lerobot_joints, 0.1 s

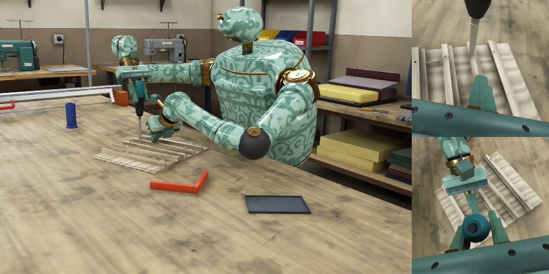R joints 102 50 -58 108 -102 103 -61, 533 -141 173, 0 57 -82, 100 0 0, 29. L joints 85 20 -69 106 -122 73 -34, 508 -92 37, 0 -72 -69, -100 1 -1, 0. Torso joints 119. Base. Camera 1206 1175 439, -57 -78 -26, -81 58 2
{"right_j1.pos": 102.5, "right_j2.pos": 49.5, "right_j3.pos": -57.9, "right_j4.pos": 108.1, "right_j5.pos": -102.1, "right_j6.pos": 103.4, "right_j7.pos": -61.3, "right_grip.pos": 27, "left_j1.pos": 84.6, "left_j2.pos": 20.4, "left_j3.pos": -68.9, "left_j4.pos": 106.2, "left_j5.pos": -122.1, "left_j6.pos": 72.7, "left_j7.pos": -34.0, "left_grip.pos": 0, "t1.pos": 119.1, "forward.pos": 0.0, "left.pos": 0.0, "turn_left.pos": 0.0}

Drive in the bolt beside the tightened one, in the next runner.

{"right_j1.pos": 102.3, "right_j2.pos": 49.3, "right_j3.pos": -58.2, "right_j4.pos": 107.7, "right_j5.pos": -102.2, "right_j6.pos": 103.4, "right_j7.pos": -61.5, "right_grip.pos": 1, "left_j1.pos": 84.5, "left_j2.pos": 20.0, "left_j3.pos": -69.6, "left_j4.pos": 105.4, "left_j5.pos": -122.4, "left_j6.pos": 72.9, "left_j7.pos": -34.1, "left_grip.pos": 0, "t1.pos": 118.3, "forward.pos": 0.0, "left.pos": -0.1, "turn_left.pos": 0.0}
